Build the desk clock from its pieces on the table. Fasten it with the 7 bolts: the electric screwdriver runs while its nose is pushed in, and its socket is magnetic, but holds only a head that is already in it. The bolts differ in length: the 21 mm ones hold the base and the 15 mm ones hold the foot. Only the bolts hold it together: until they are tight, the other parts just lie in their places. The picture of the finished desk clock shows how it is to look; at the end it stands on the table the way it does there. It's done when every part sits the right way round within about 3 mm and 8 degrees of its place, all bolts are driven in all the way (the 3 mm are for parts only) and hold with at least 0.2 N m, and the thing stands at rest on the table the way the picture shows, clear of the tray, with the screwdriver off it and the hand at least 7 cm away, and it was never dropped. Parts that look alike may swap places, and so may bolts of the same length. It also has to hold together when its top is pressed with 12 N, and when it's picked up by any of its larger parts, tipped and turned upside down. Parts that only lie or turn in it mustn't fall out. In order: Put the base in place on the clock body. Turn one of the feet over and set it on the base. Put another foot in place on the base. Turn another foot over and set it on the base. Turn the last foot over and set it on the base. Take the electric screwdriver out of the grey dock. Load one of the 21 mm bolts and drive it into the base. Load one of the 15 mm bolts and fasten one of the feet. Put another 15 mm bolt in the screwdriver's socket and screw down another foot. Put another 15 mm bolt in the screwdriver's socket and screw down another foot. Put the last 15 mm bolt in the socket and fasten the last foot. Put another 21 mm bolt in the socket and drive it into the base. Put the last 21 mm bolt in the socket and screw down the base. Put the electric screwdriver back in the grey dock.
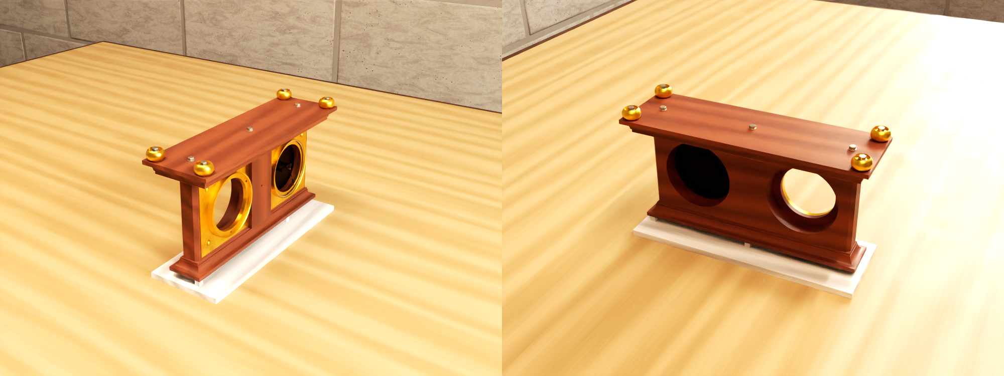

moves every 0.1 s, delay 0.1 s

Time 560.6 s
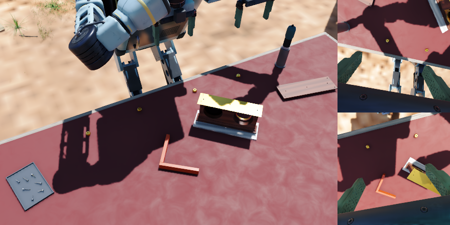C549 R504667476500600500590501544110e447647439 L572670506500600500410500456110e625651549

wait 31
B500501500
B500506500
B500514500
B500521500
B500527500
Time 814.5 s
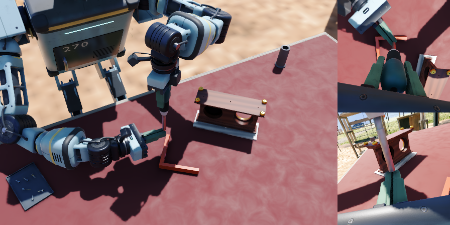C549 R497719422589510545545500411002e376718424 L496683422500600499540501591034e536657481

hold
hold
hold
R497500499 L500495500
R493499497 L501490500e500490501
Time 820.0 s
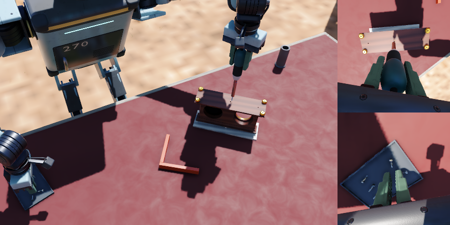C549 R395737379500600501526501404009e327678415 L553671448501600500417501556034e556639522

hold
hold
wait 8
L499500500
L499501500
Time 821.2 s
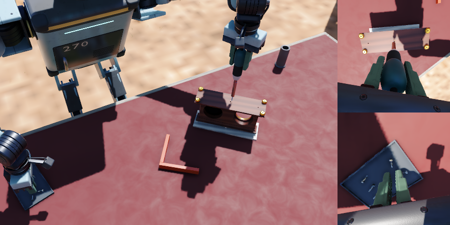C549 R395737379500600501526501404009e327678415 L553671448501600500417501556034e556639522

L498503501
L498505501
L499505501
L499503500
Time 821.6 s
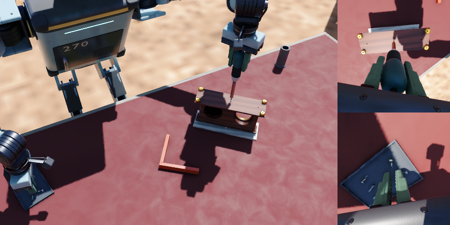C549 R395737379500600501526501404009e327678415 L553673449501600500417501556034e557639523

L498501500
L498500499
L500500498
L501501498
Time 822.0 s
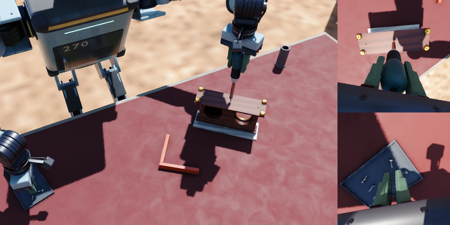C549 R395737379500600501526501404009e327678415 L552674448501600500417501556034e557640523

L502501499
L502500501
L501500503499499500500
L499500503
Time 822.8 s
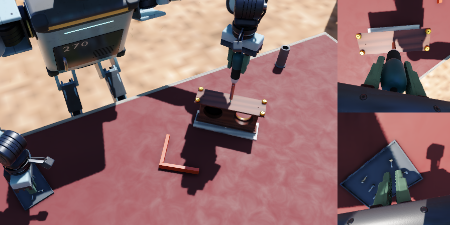C549 R395737379500600501526501404009e327678415 L552675449501600499417501555034e557641524

L500501498
L501500499
L502500499
L502500500
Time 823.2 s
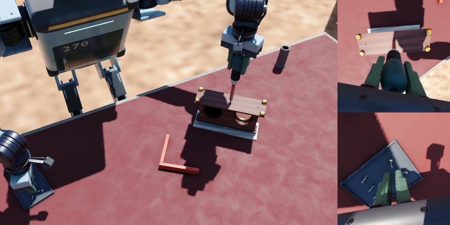C549 R395737379500600501526501404009e327678415 L553676448501600500417501555034e557641523

L501501501
L499501501
hold
L499499500
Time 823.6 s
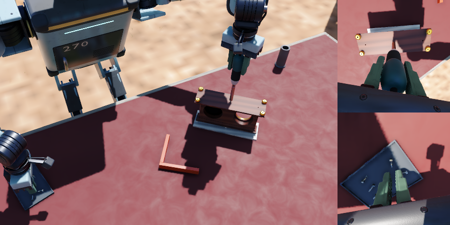C549 R395737379500600501526501404009e327678415 L553677449500600500417501555034e557641523

hold
hold
hold
Le505555480
Re501499499
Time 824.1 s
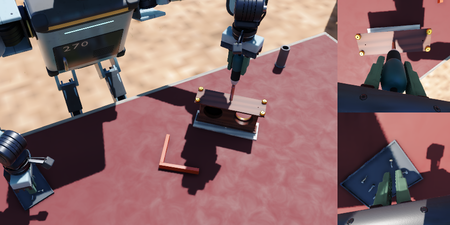C549 R395737379500600501526501404009e327678415 L553677449501600500417501555034e557641523

hold
L502502501
L500507501
L499502500
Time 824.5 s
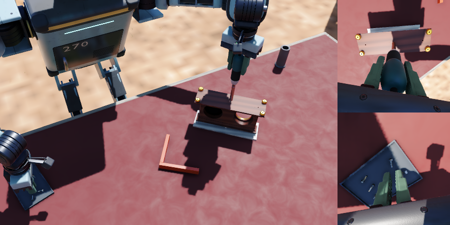C549 R395737379500600501526501404009e327677415 L553677449500600500417501555034e559654519

R500500500 L500504499
hold
L500504499
L500505500
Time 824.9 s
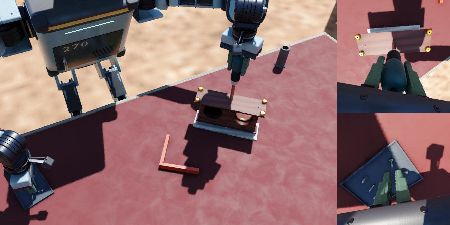C549 R395737380500600501526500404009e327677415 L553677449501600499417501555034e559654519

hold
hold
hold
hold
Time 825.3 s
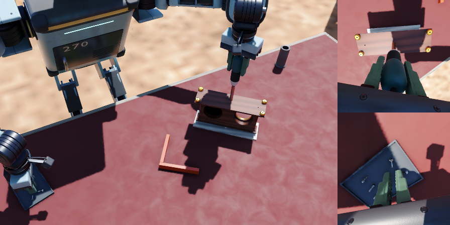C549 R395737380500600501526500404009e327678415 L553678449501600499417501555034e559654519

hold
Le500511497
Re501500499 L500504499
L500505499e500506499
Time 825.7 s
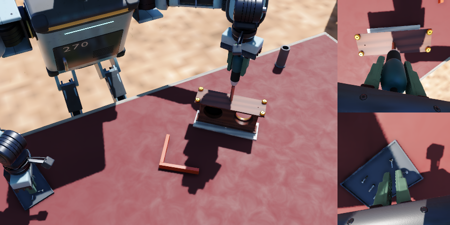C549 R395737380500600500526500404009e327678414 L553678449501600499417501555034e559656518

hold
hold
L500504499
hold
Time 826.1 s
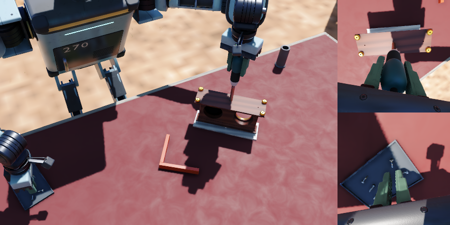C549 R395737380500600501526501404009e327678414 L553678449501600499417501555034e559657518

hold
L500505500
hold
hold
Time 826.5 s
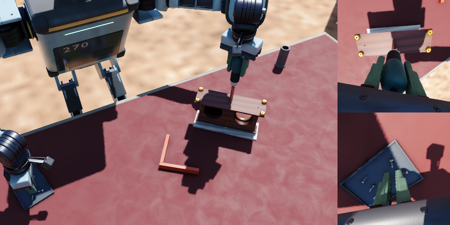C549 R395737380500600501526500404009e327678414 L553678449501600499417501555034e559657518

R502502500500503501500
R504503501500505500500 L501505499
R505504501500505500500
R505504501500505500500 L500505499
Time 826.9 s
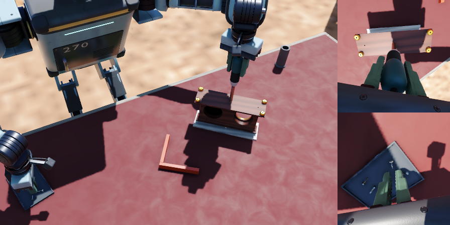C549 R396738380500600501523501403009e327678414 L553679449501600499417501555034e559657518

R505505501500504500500
R504505501500504500500
R503505501 L500505500
R502506500500502500500
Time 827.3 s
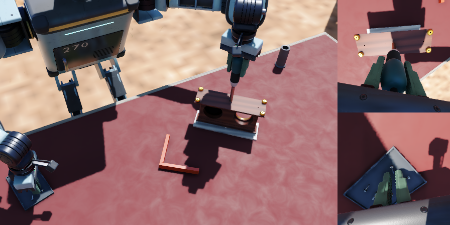C549 R398740380500600500516500401009e329679414 L553679449501600499417501555034e559657518

R501506500
R500505500 L500505499
R500504499
R500503499
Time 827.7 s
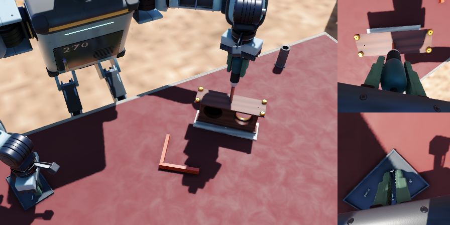C549 R398742381500600500514500401009e329680414 L553679449501600499417501555034e559657518

R500503500
R500500500 L500505499
hold
hold
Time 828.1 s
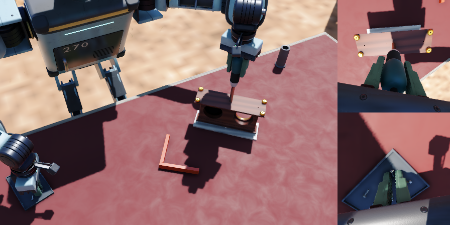C549 R398742380500600500514500401009e329681414 L553679449501600499417501555034e559657518

hold
hold
hold
R501500500500500500491 L501505500
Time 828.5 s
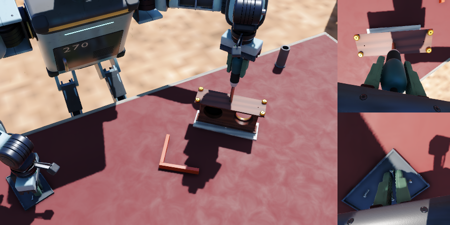C549 R398742380500600500514500401009e329681414 L553679449501600499417501555034e559657518

hold
L500505499
L500505499
hold
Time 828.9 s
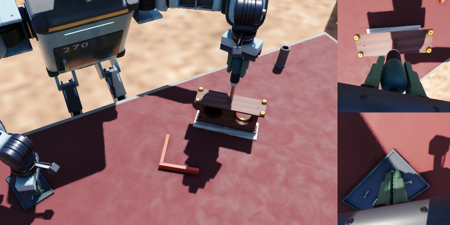C549 R398742380500600500514500401002e329681414 L553679449501600499417501555034e559658518

L500506500
hold
hold
R500501499
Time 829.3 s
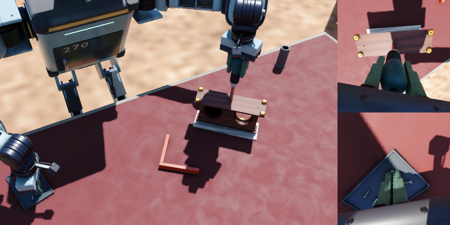C549 R398742380500600500514500401002e329681414 L553680449501600499417501555034e559658518

hold
hold
hold
hold
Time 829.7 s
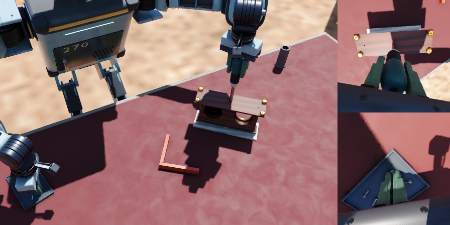C549 R398742380500600500514500401002e329681414 L553680449501600499416501554034e559658518

L500506499
hold
hold
hold
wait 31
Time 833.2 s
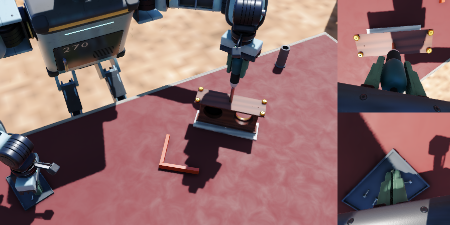C549 R398742380500600500514500401002e329681414 L553680449501600499417501555034e559658518

hold
hold
hold
hold
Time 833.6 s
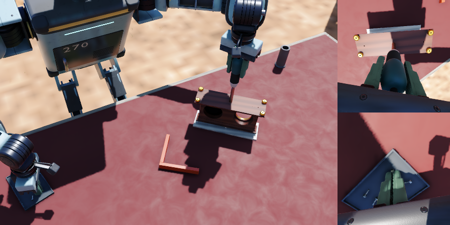C549 R398742380500600500514500401002e329681414 L553680449501600499417501555034e559658518

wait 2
L500505499
L501503500500497501500
R500499500 L501500500500495501500e500496503
R500494500e500498500 L501496500
R503488500501500499500 L500491500500499500500e499488501
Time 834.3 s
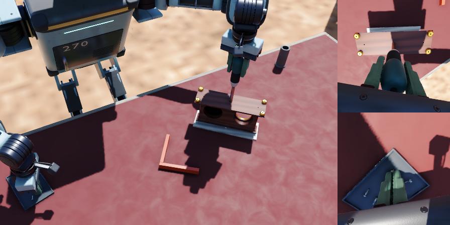C549 R398741380500600500514500401002e329680414 L553678449500600499414501552034e559657519

R508482504502499497500e500498498 L498479500e497476501
R517473506502498493500 L493468497e494468497
R528481514506497489500 L478472490e490470488
R540481515507496485500 L465473481e485464483
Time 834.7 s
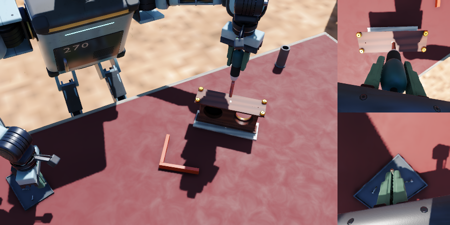C549 R403733383507600504516502401002e329679413 L551670448500600499414500551034e558649518

R545489519508496483500 L455486476500498499500e482466481
R547492521508496482500 L453494476500495500500e482475477
R548491519507496481500 L453496475500493500500
R547494519507496482500 L454501476500490500500
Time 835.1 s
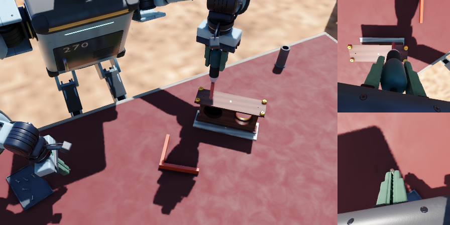C549 R423728391531594516524509403002e334681411 L531664437501600499412501547034e551635510

R547495519507496482500 L454503477500487500500e480493473
R548494519506497481500 L456504479499486501500
R547495519506497481500 L457506479499485500500
R548495519506497482500 L459509479500484500500e477496475
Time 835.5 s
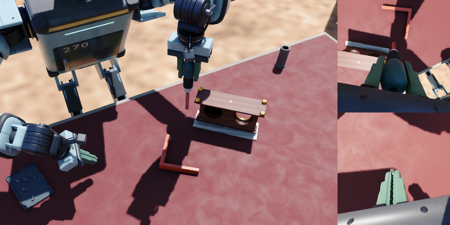C549 R444725400554579528532511406002e341687410 L512666427501600499404501529034e542632497

R547496519506497482500 L465514482500485500500
R547495520505498481500 L475518486500488501500
R546494520505498481500e523522505 L486521492500492501500
R546494520505498481500 L492520497500496500500
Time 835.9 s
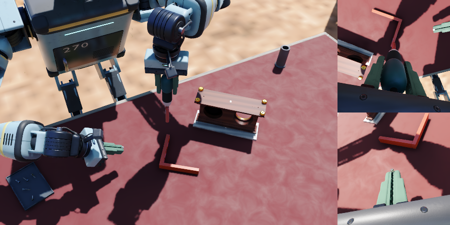C549 R465723408572559537539509408002e351697412 L498673420500600500400500509034e534632487

R545495519505498481500 L496515499
R544495518505499481500 L499509500
R540495516504499483500 L501504500
R534495514504499485500
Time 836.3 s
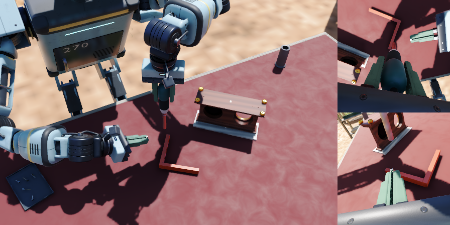C549 R484720416584533543544505410002e364708416 L497679419501600500400501507034e534635486

R527496511503500487500
R520498509502500490500
R513499506502500494500
R508499503501500496500
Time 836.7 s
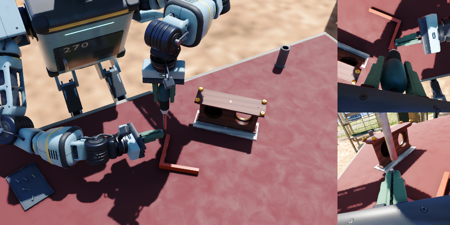C549 R495719421588516545545501411002e374717422 L497679419501600500400501507034e534636486

hold
hold
hold
hold
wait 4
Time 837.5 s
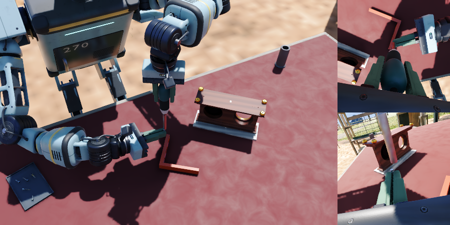C549 R497719421588514545545500411002e376718424 L497679419501600500400501507034e534636486

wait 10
L499500501500503500500
L499503503500510500500
L499505505500515500500
L499506504500517500500
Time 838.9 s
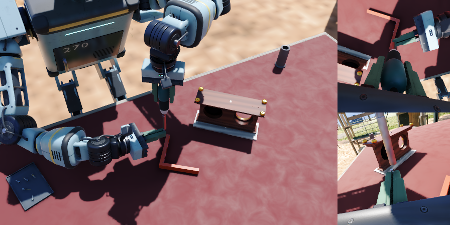C549 R497719421588514545545500411002e376718424 L496680420501600500401501517034e534636486

R500499500 L500505502500518500500
L500503502500518500500
L500501501500518500500
L499500501500518500500
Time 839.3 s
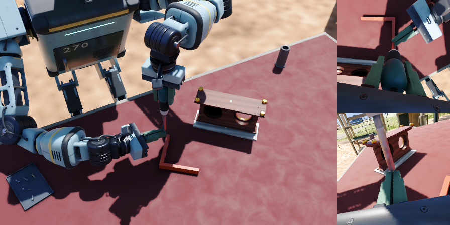C549 R497719421588514545545500411002e376718424 L496682421501600499410501543034e536639486

L499501501500517500500
L499500501500517500500
L500500501500518500500
L500500500500518500500
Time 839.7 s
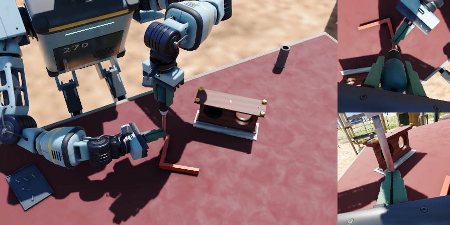C549 R497719421588514545545500411002e376718424 L496682422500600499424501565034e537641486

L500500498501518500500
L501500498501518500500
L501501499500517500500
L502500501499517500500
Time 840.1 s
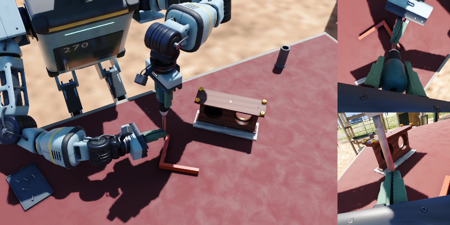C549 R497719421588514545545500411002e376718424 L496683421500600500445500584034e536642485

R500499501 L502500502499518500500
L501500501500518499500
L500500501500517499500
L499500501500517499500
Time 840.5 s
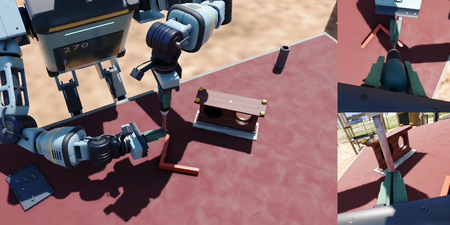C549 R497719422588514545545500411002e376718424 L497683422499600499470500595034e537644486

L499500501500518499500
L498500500500518499500
L499500500500518500500
L500500499500518500500
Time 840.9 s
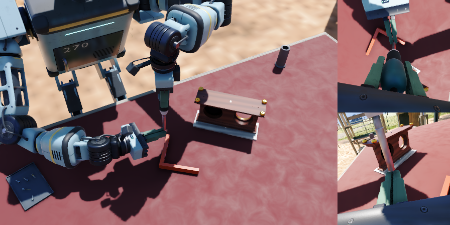C549 R497719422588514545545500411002e376718424 L496683422500600499497501600034e537645485

L500500499500517500500
L501500500500517500500
L501499500500518500500
L501499500500518500500
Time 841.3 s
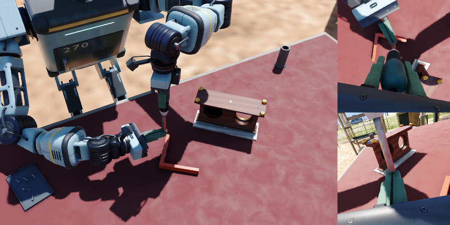C549 R497719422588514545545500411001e376718424 L496683422500600500524501597034e537646485

L501500500500515500500
hold
hold
hold
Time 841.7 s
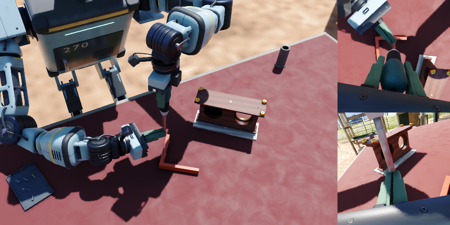C549 R497719422588514545545500411002e376718424 L497683422499600500540501592034e537648484

hold
Le492550484
Re500499500
Le496526493
L501496501499500500500
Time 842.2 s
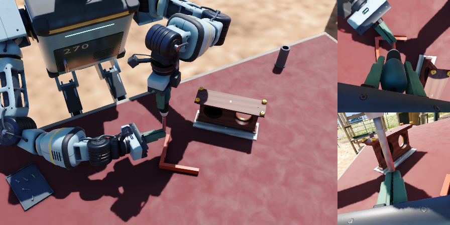C549 R497718421588514545545500411002e376719423 L497682421499600499540501592034e536659481

hold
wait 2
L500500500
hold
hold
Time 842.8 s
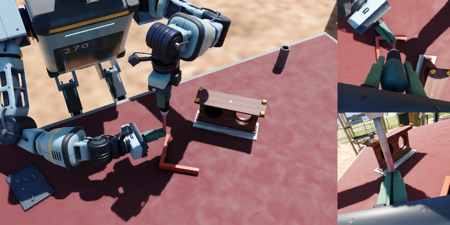C549 R497719422588514545545500411002e376718423 L497683422499600499540501592034e536660481

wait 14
R500500500500500500514
R500500500500500500511
hold
hold
